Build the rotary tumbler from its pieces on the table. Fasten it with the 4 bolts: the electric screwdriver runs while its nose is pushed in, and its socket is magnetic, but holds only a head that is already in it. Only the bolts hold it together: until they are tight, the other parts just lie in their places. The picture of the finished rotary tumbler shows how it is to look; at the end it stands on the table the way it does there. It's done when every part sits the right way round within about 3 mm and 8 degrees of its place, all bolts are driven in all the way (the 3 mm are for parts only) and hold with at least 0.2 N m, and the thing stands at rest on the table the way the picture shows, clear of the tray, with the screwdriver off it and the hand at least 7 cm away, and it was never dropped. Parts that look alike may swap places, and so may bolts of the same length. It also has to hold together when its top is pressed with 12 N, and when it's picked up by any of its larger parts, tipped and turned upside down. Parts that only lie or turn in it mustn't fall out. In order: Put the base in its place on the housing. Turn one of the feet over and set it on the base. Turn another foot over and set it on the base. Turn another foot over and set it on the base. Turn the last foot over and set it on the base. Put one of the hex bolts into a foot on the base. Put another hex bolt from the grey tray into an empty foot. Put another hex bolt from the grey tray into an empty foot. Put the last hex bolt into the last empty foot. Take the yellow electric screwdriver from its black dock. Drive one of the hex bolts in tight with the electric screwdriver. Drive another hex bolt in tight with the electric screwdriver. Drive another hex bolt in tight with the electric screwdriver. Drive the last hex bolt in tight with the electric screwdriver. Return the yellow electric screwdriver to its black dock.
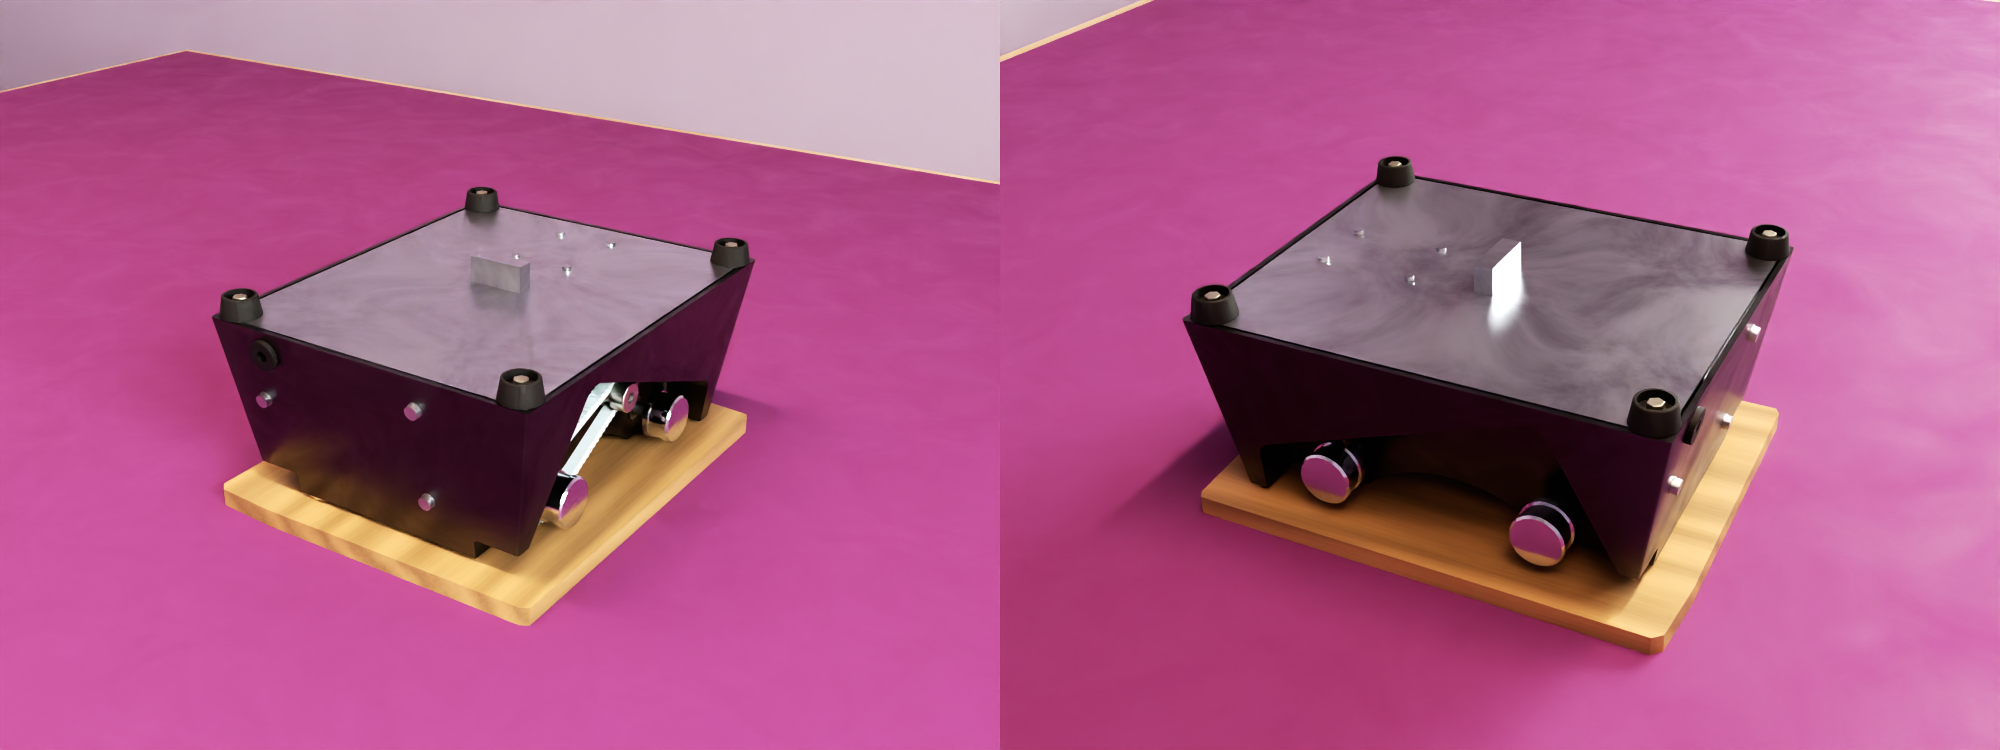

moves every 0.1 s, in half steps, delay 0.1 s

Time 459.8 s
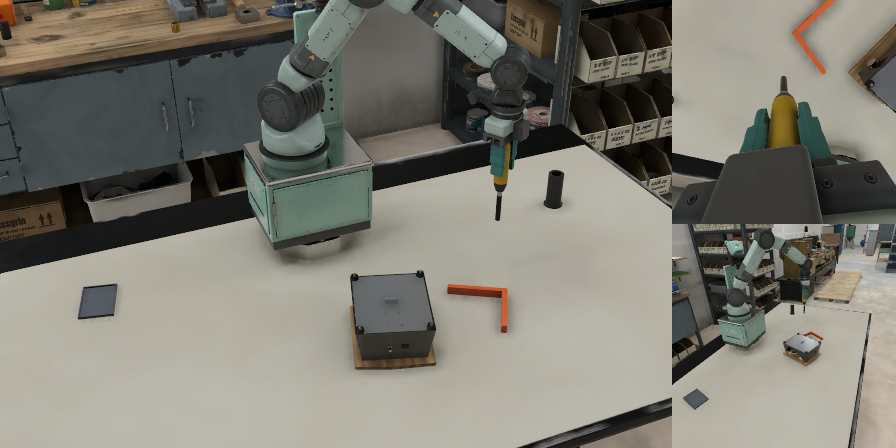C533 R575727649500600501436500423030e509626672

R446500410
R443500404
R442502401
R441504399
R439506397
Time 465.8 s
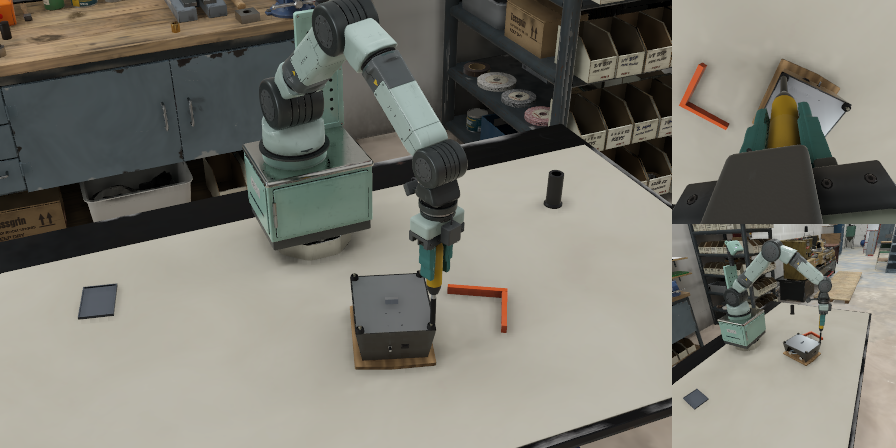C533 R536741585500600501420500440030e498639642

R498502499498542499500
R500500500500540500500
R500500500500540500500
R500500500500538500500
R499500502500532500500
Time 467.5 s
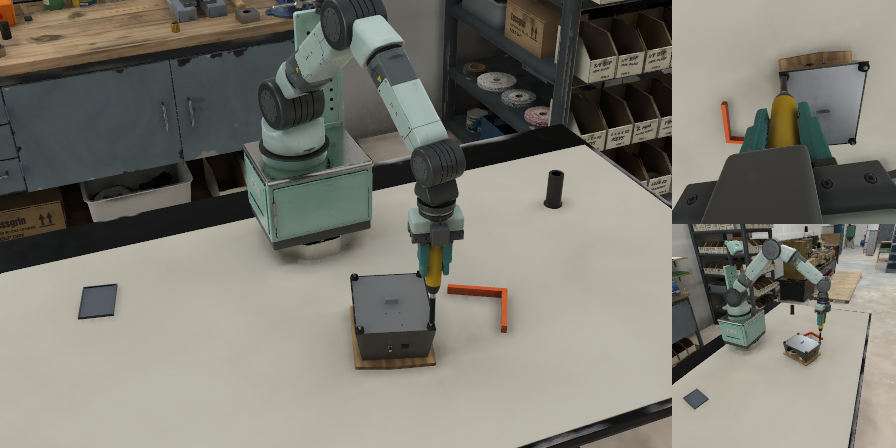C533 R536742586500600500401500489030e501638645

hold
R500502500
hold
R502500501
R502500501501504498500
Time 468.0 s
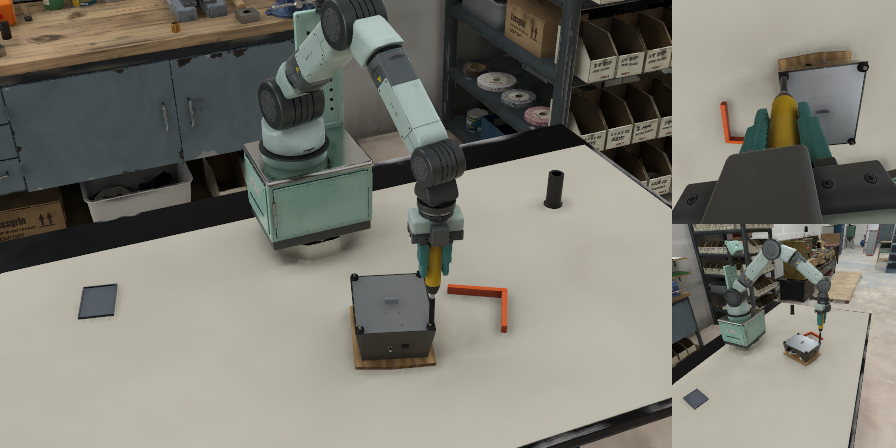C533 R536742586499600500401499489030e501638645

R502500504501512498500
R501500503500524500500
R501500503500532500500
R500500500500538500500
R500500500500540500500
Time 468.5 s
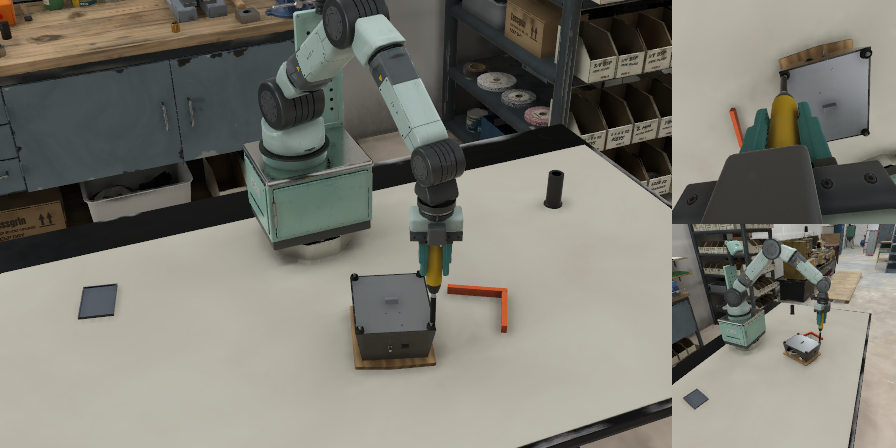C533 R536742586500600500400500508030e502638646

R500500500500542500500
R498500499500542500500
R500502500500540500500
R499502502502538501500
R499500502500538500500
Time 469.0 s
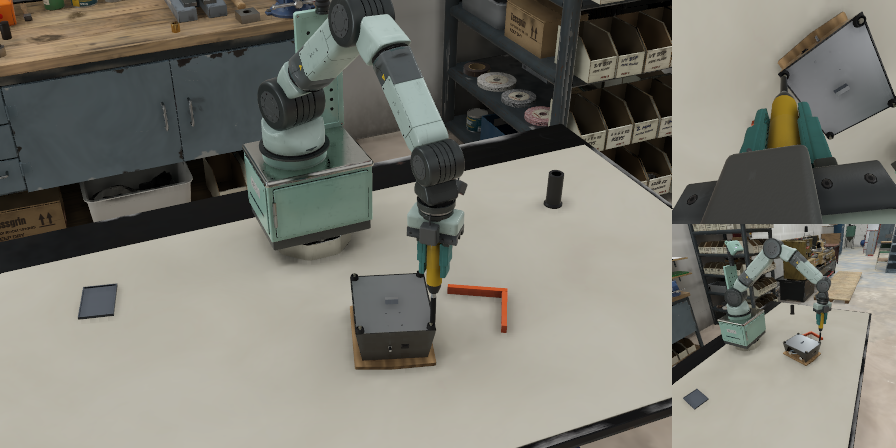C533 R536742586500600500412500547030e505639648

R498500499500532500500
R499500497500524500500
R499502497500512500500
R499500497
R498500499500500500500
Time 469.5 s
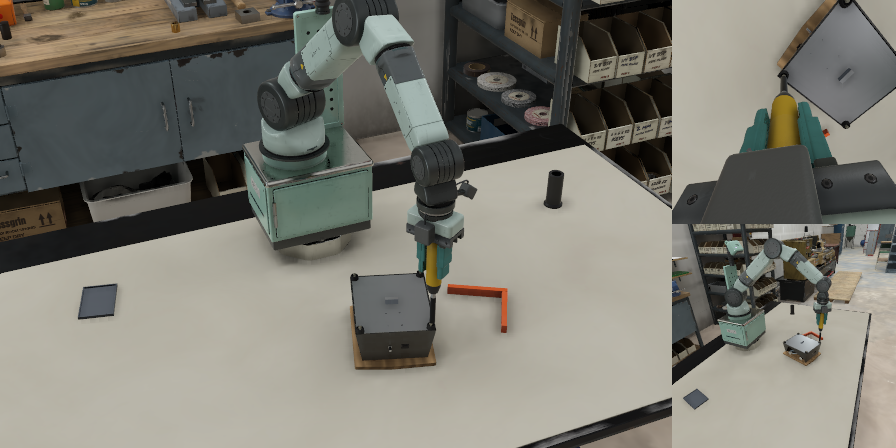C533 R536742586500600500421500562030e507639648

R498500499
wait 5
R500504500
R501508498
R501510498
R500510500
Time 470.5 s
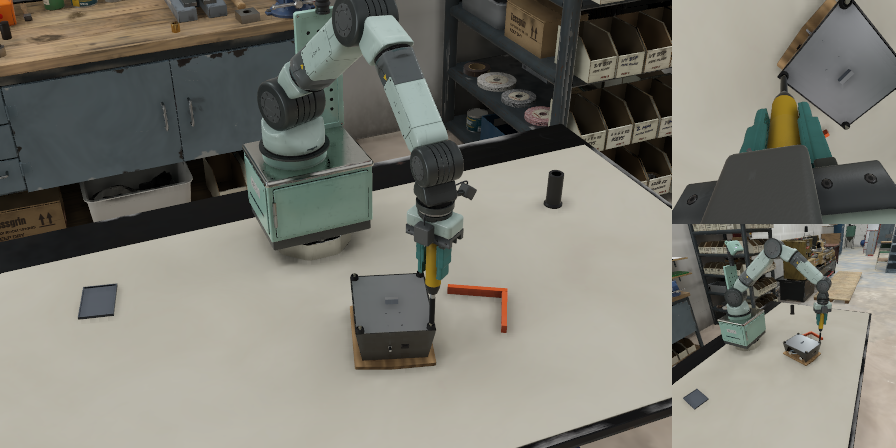C533 R535742586500600501421499561030e507639648

R500510500
hold
hold
R500510500
hold
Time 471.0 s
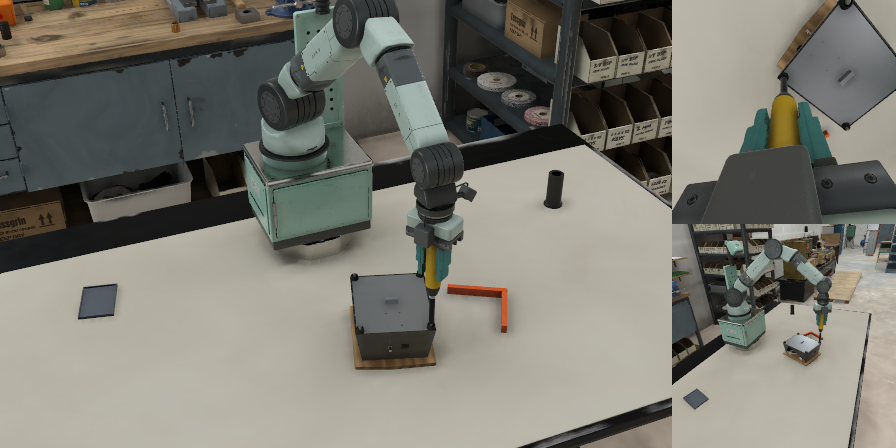C533 R535742586500600501421499561030e507640648

R500508500
R500506500
R500508500
hold
R500508500
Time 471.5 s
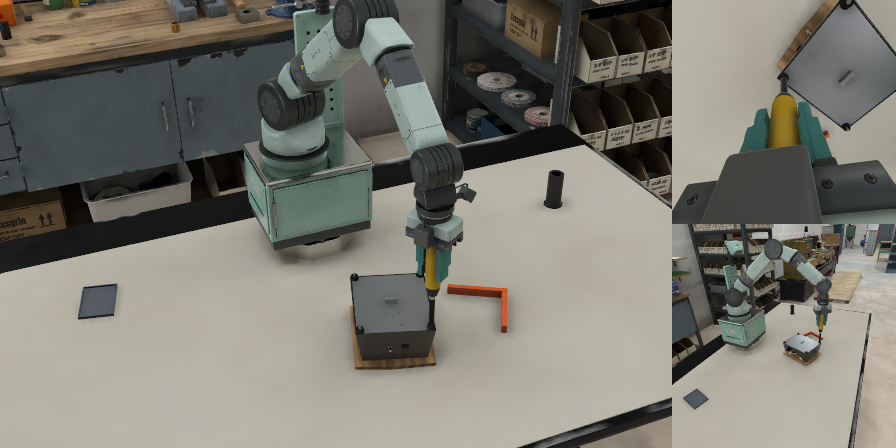C533 R535743586500600501421499561030e507640647

hold
R500510500
hold
hold
hold
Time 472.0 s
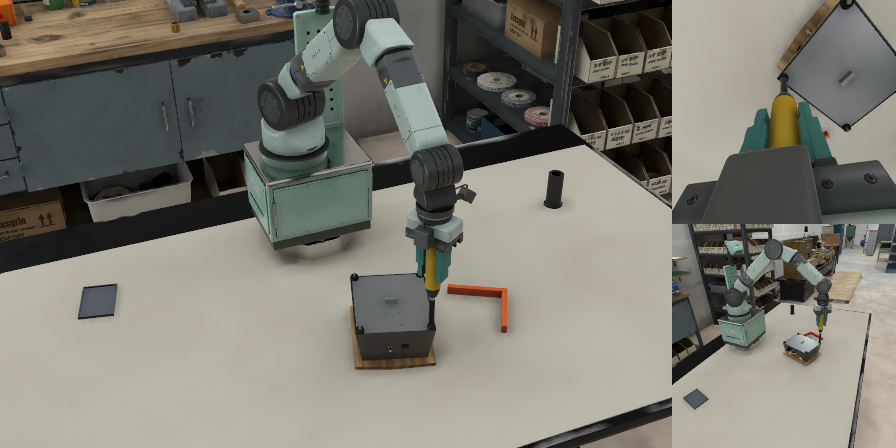C533 R535743586500600501421499561030e507640647

R500508500
hold
R500510500
hold
hold
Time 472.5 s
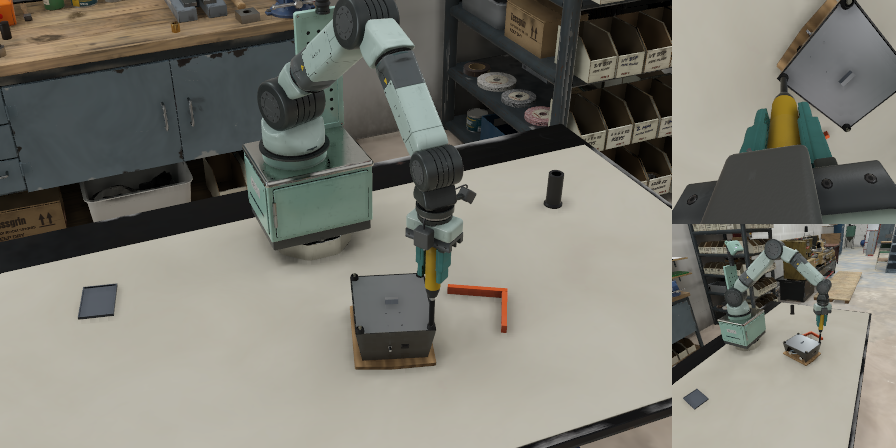C533 R535744586500600501421499561030e507640647

hold
hold
hold
R500510500
hold
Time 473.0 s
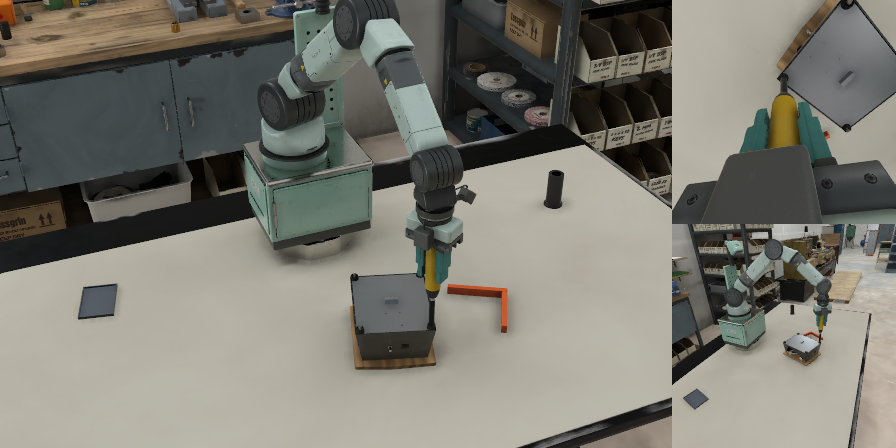C533 R535744586500600501421499561030e507640647

hold
hold
hold
hold
hold
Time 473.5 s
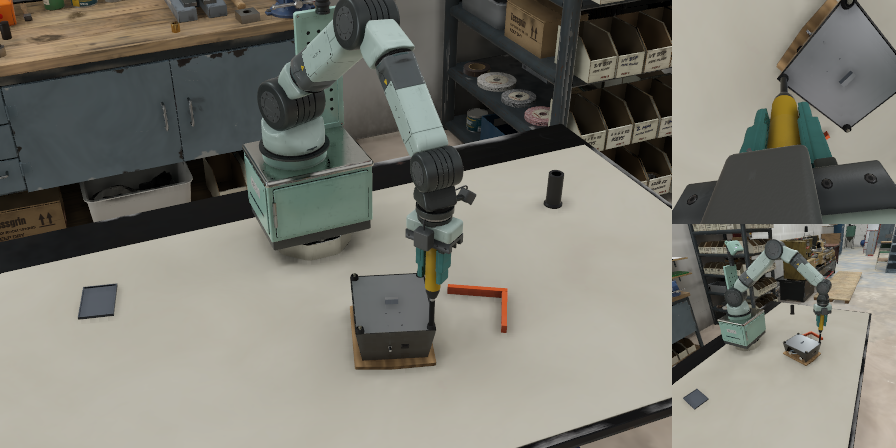C533 R535744586500600501421499561030e507640647

R500510500
hold
hold
hold
hold
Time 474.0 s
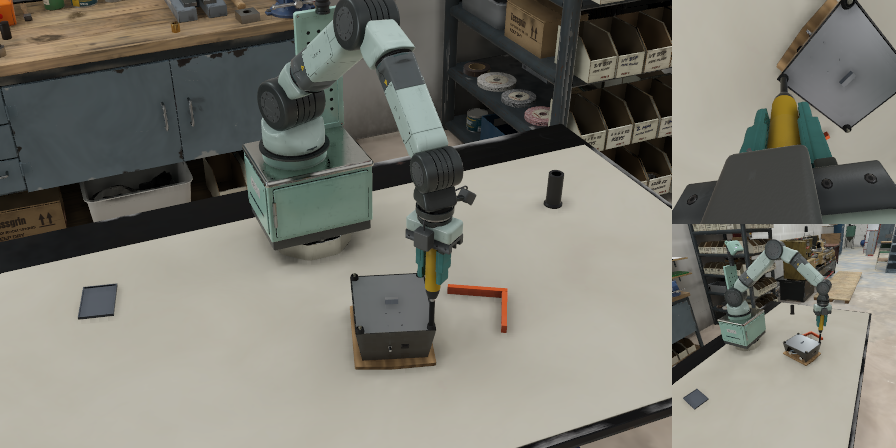C533 R535744586500600501421499561030e507640647

hold
hold
hold
hold
hold
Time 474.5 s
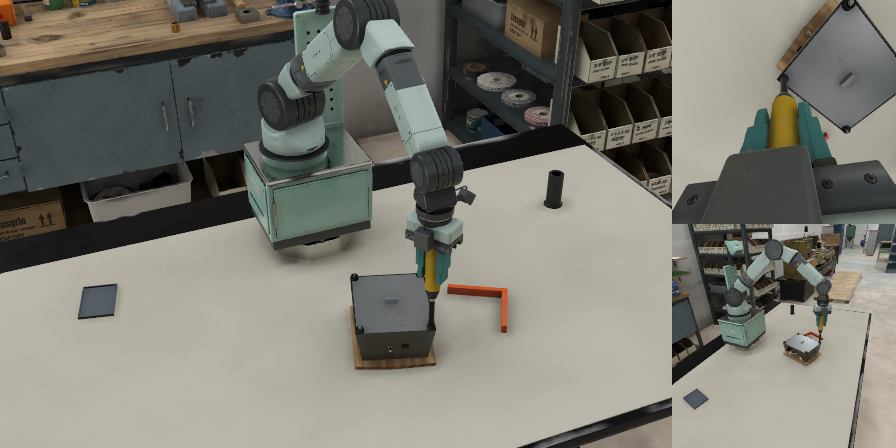C533 R535744586500600501420499560030e507640647

R502508501
hold
R503508502
hold
hold
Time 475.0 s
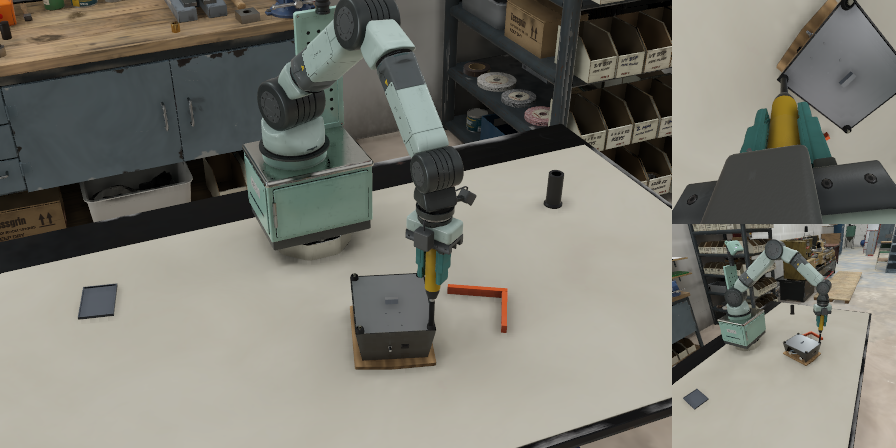C533 R535744586499600500421499561030e507640647

R502510501
hold
hold
hold
hold
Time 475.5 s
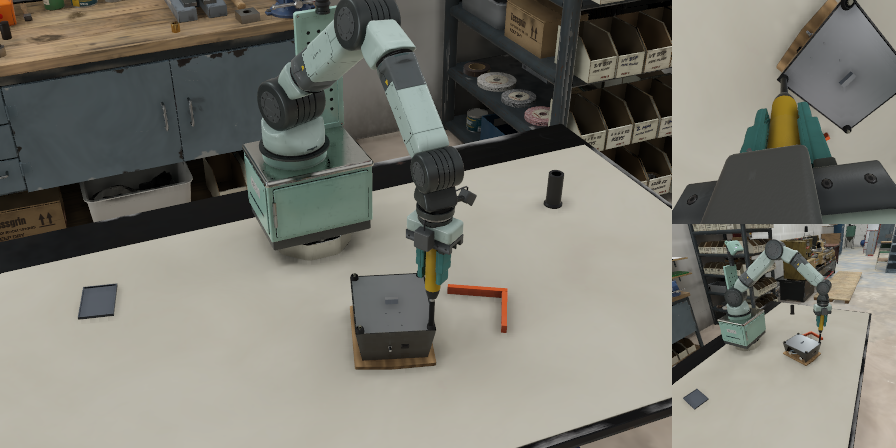C533 R535744586499600500421499561030e507640647

hold
hold
hold
hold
hold
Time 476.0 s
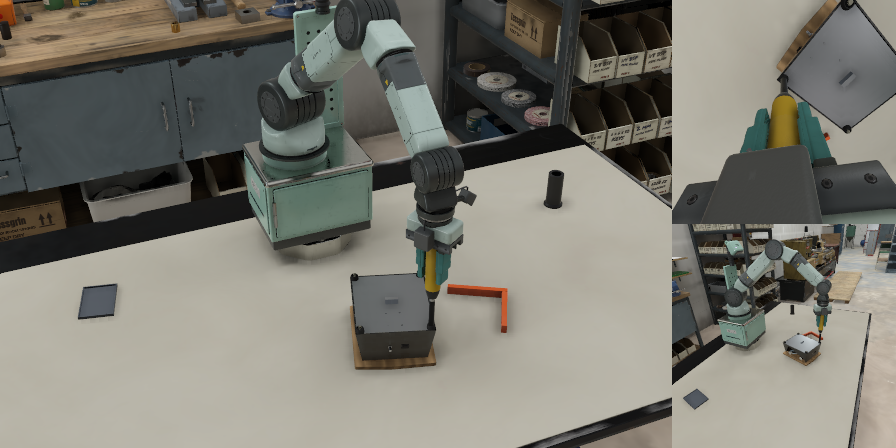C533 R535744586499600500421499561030e507640647

hold
hold
hold
hold
hold
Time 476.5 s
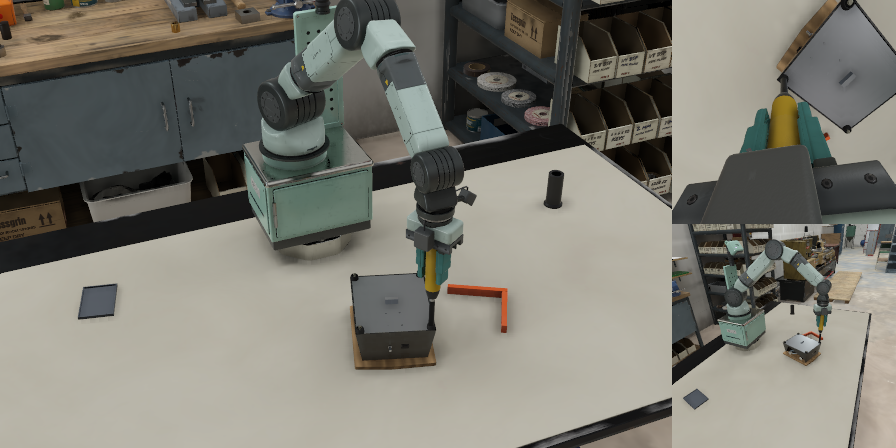C533 R535744586499600500421499561030e507640647

hold
hold
hold
hold
hold
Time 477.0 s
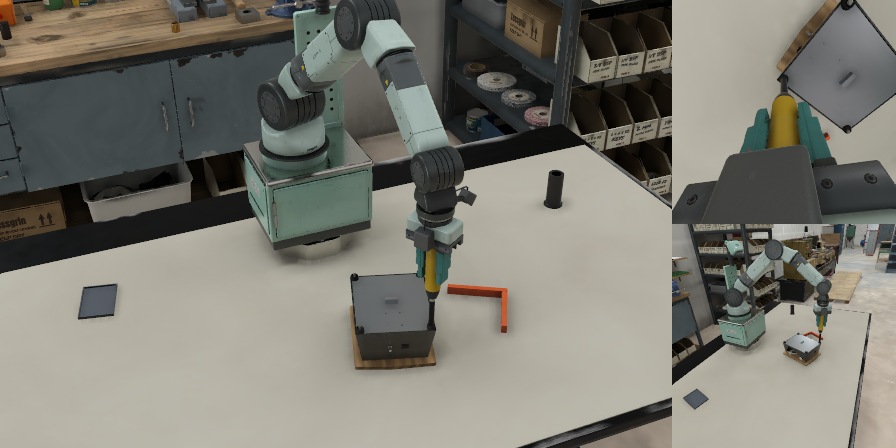C533 R535744586499600500421499561030e507640647

hold
hold
hold
hold
hold
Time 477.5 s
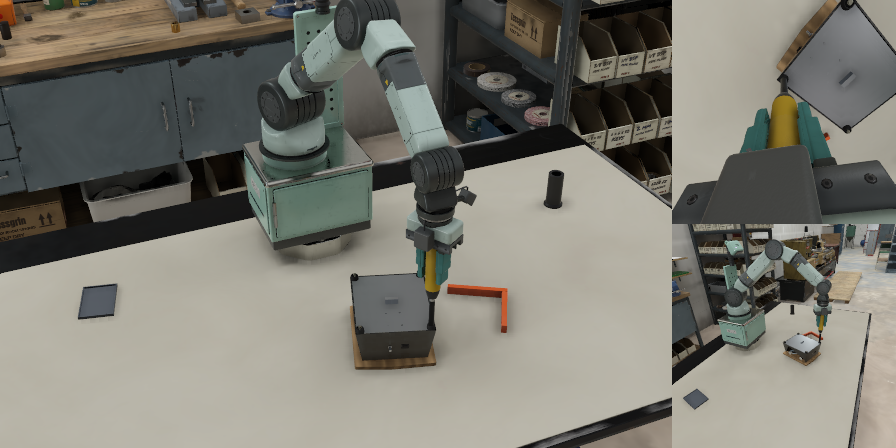C533 R535744586499600500421499561030e507640647

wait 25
R502508501
R501506503
R499500502
R499496502
R497490501
R495484501
R490472501
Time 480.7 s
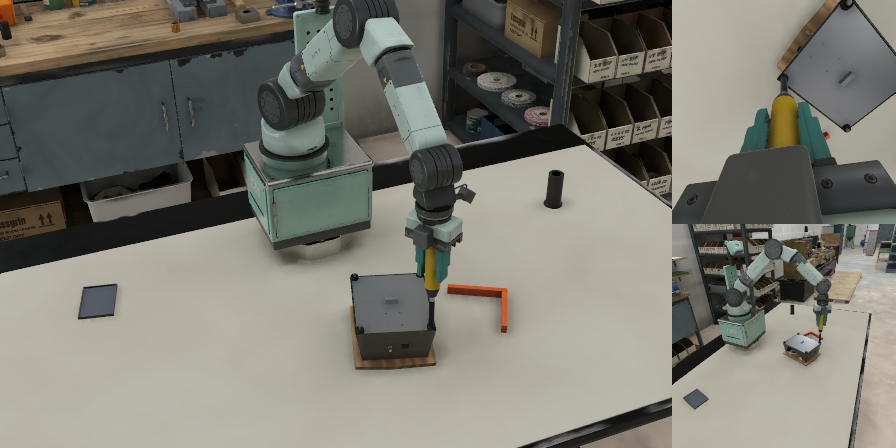C533 R535743586500600500421500561030e506639648

R477466500
R451466497
R421472493
R398482492
R391494492
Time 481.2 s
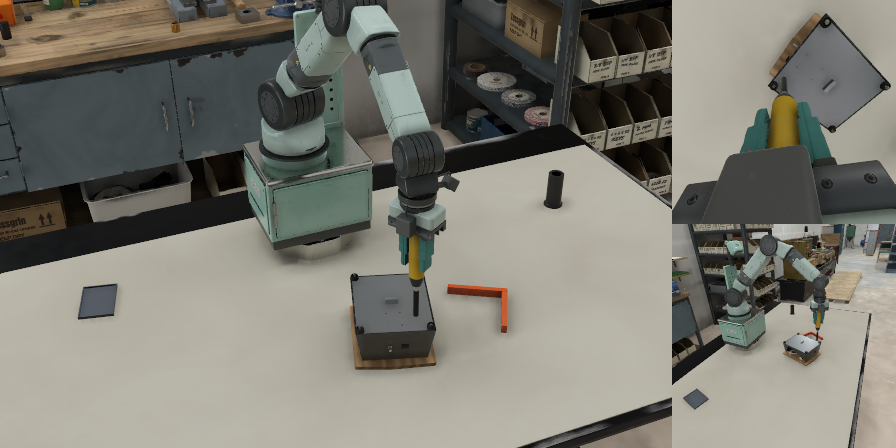C533 R522736585500600500421500562030e498633650

R393504493
R413510494
R436514495
R463512497
R482510499
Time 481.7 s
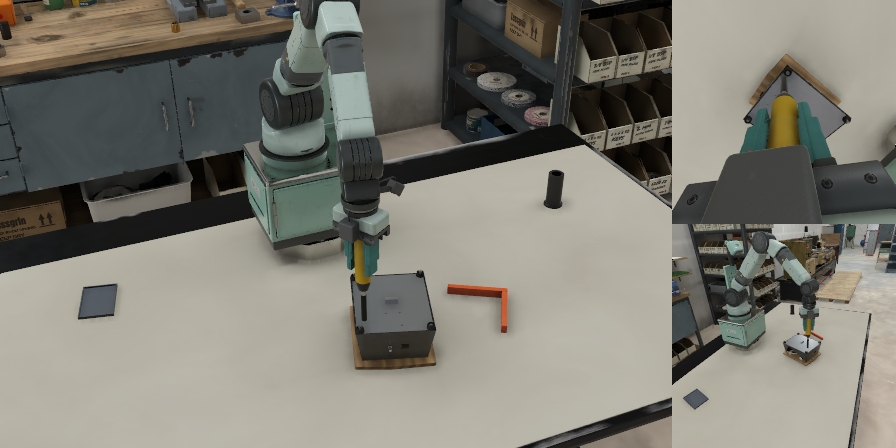C533 R500738583500600500421500562030e489631648

hold
hold
R501498498
hold
hold
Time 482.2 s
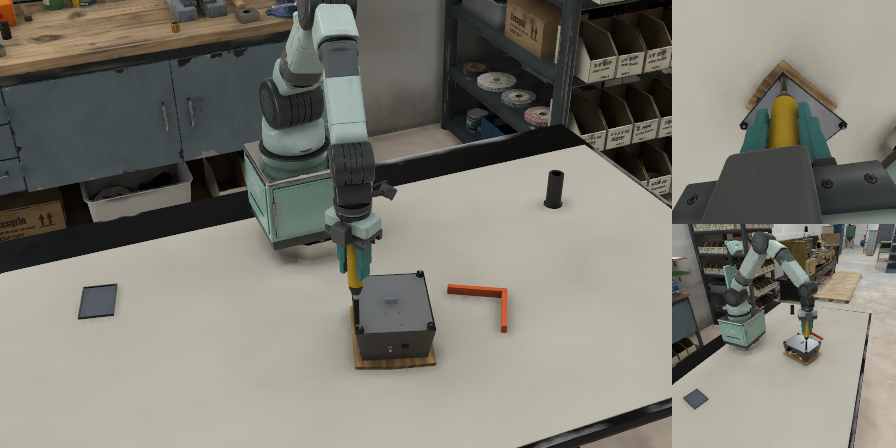C533 R499739583500600500421500561030e489631647

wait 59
R500500500
R501502503
R504506505
R506506506
R504506505
R502506504
